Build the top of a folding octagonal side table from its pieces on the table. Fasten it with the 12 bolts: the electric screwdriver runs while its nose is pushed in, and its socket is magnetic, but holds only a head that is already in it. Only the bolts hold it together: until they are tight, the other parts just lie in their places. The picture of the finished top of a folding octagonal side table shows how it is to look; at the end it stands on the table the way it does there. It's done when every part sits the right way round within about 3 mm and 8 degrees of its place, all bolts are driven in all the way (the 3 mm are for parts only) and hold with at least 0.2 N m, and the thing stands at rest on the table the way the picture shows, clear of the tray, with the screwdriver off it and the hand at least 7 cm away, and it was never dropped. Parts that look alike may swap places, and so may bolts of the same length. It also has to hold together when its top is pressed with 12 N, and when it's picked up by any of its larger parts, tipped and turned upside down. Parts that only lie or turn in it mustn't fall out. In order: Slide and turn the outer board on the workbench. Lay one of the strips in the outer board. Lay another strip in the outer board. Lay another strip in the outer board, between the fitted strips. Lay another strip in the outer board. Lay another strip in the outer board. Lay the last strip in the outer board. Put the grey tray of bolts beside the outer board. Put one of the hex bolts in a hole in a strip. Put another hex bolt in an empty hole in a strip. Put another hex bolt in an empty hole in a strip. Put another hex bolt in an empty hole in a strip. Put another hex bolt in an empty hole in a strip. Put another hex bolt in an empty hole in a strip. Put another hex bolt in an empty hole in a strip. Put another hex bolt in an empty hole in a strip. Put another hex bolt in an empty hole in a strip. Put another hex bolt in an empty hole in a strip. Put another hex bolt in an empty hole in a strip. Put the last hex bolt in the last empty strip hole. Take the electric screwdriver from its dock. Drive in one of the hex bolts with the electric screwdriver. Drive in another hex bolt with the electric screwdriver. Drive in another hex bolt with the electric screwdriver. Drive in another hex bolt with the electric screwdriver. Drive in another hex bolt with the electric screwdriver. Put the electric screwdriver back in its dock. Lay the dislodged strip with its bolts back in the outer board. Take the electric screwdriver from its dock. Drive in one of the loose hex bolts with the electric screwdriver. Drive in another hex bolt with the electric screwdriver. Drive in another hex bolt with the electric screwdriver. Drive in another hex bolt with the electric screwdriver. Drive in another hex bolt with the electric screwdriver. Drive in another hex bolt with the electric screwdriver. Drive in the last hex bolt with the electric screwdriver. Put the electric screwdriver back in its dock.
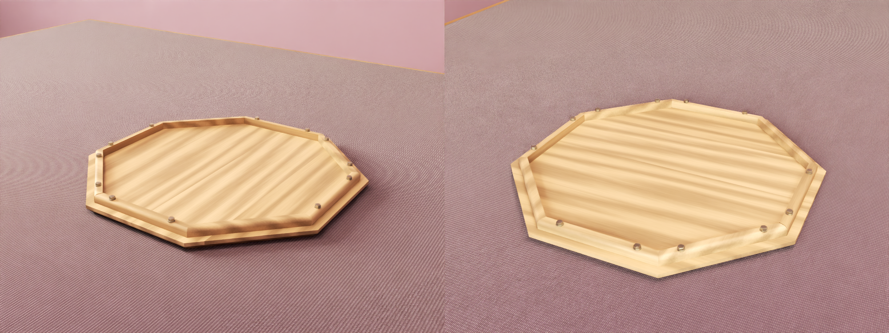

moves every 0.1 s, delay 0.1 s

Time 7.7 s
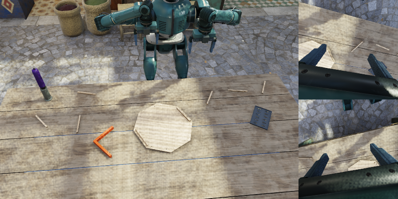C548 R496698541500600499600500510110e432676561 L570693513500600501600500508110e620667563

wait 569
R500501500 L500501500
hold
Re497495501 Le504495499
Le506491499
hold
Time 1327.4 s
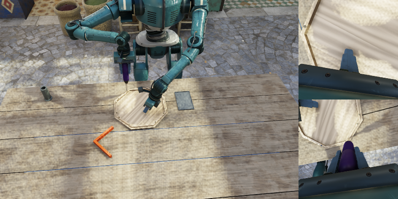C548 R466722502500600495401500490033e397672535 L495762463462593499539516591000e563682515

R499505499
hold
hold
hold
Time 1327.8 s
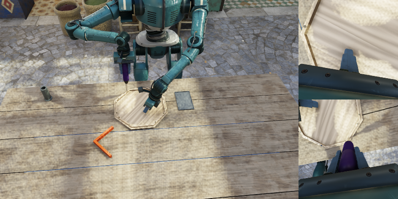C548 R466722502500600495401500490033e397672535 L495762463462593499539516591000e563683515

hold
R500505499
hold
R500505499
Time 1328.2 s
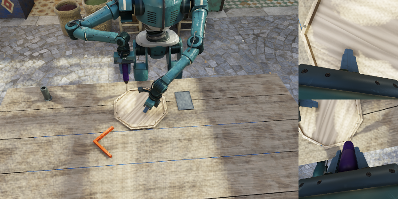C548 R466722502500600496401500490033e397672535 L495762463462593499539517591000e563682515

hold
hold
hold
hold
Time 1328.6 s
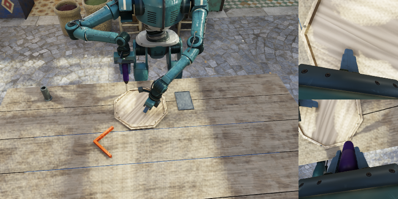C548 R466722502500600496400500490033e397672535 L495762463462593499539517591000e563683515

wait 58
R500504499
R500500499
R499494499
R500485500
R504478500
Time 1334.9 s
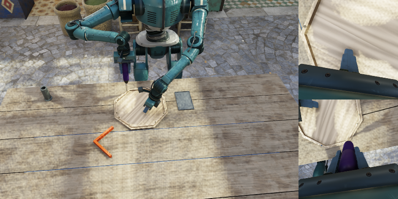C548 R466720502500600495400500490033e397672534 L495762463462593500539516591000e563682515

R517480501
R531488502
R540495503
R544498503e535504466
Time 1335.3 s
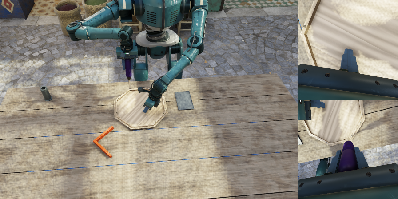C548 R475714503500600495401500490033e406672524 L495762463462593500539516591000e563682515

R545499504
R544498505e537492470
R539498504
R532497503
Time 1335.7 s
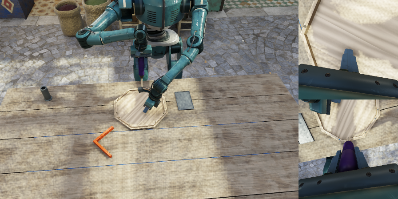C548 R495713505500600495400500490033e421671512 L495762463462593500539516591000e562682516

R522498502
R514499501
R506500500
hold
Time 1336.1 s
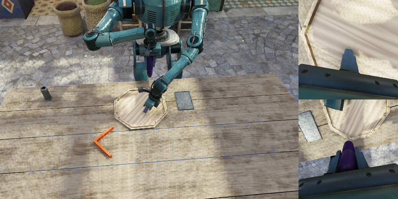C548 R502713506500600495400500490033e428671508 L495762463462593500539516591000e562682515

hold
hold
R500499499
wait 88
R500502499
R500507499
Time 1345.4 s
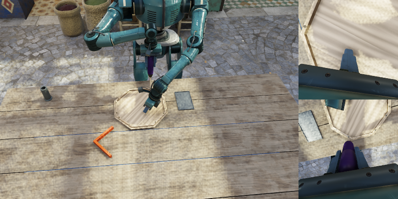C548 R502713506501600495400500490033e428672508 L495762463462593500539516591000e562682515

R499511499
R499512499
R500511499
R500509499
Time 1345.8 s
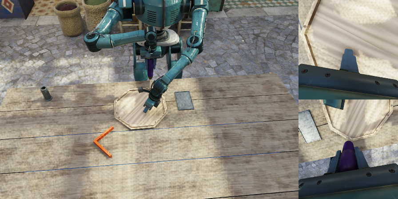C548 R502719506500600496400500490033e428674509 L495762463462593500539516591000e562682515

R500506500
R500505500
R500506499
R500508499
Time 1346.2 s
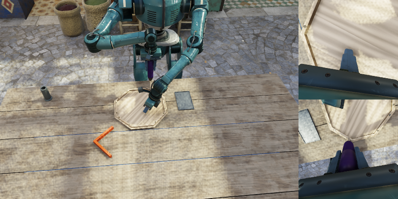C548 R502720506501600496401500490033e428675509 L495762463462593500539516591000e562682516

R499508499
hold
hold
hold
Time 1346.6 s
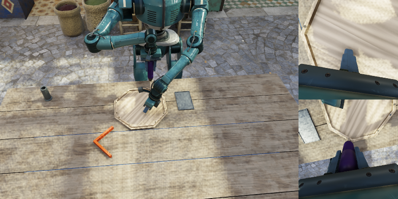C548 R502721506501600496401500490033e427675510 L495762463462593499539517591000e562682516

hold
hold
hold
R500506500
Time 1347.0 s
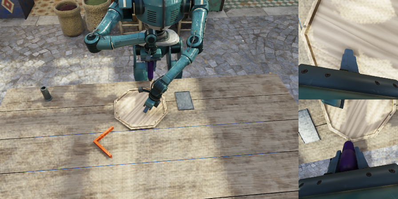C548 R502721506501600496401500490033e427676510 L495762463462593499539517591000e562682516

hold
hold
hold
hold
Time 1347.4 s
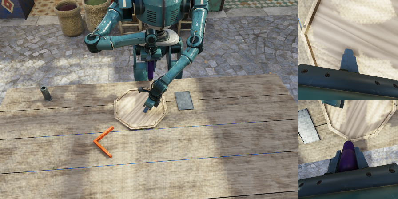C548 R502721506500600495401500490033e428676509 L495762463462593499539516591000e562682516

hold
hold
R500506499
hold
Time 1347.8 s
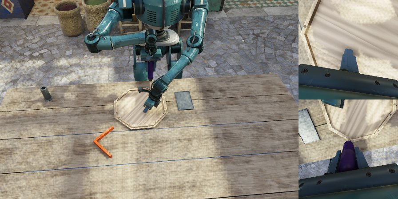C548 R502721506500600495401500490033e428676509 L495762463462593499539516591000e562682516

hold
hold
hold
hold
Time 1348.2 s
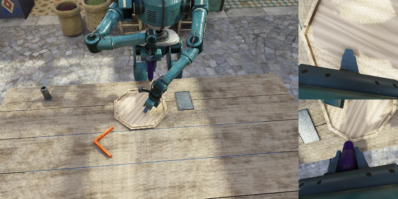C548 R503721506500600495401500490033e428676509 L495762463462593499539516591000e562682516

R499506499
hold
hold
hold
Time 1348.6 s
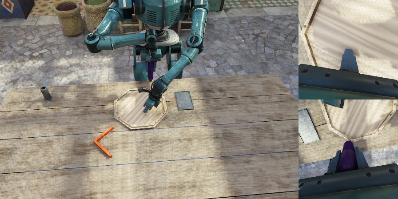C548 R502722506500600496401500490033e428676510 L495762463462593499539516591000e562682516

hold
hold
hold
hold
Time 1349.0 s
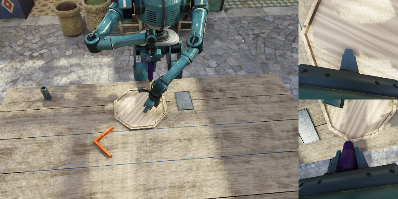C548 R502722506500600496401500490033e428676510 L495762463462593499539516591000e562682516

R500505499
hold
hold
R499505499
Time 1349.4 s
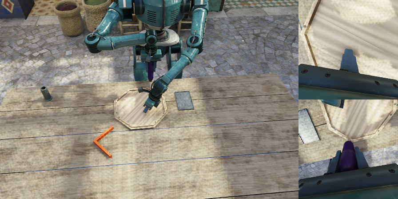C548 R502722506500600496401500490033e428676509 L495762463462593499539516591000e562682516

hold
hold
R500505499
hold
